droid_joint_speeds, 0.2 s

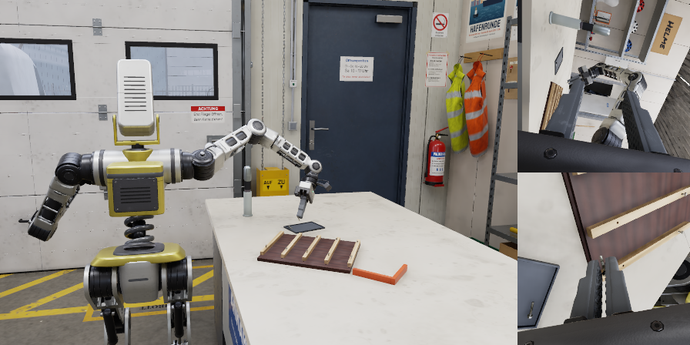R joints 124 45 110 78 18 76 29, 72 -605 848, -43 39 -81, -72 39 57, 6. L joints 22 29 -11 110 -65 71 35, 400 73 971, 0 -100 0, 0 0 100, 40. Torso joints 310. Base. Camera -1454 -123 1301, 96 -20 -17, -20 -98 0

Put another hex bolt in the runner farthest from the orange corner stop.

[0.48, 0.09, -0.17, 0.27, -0.11, -0.02, -0.58, 1.00, 0.00, 0.00, 0.00, 0.00, 0.00, 0.00, 0.00, 0.64, -0.001, 0.000, 0.000, 0.00]
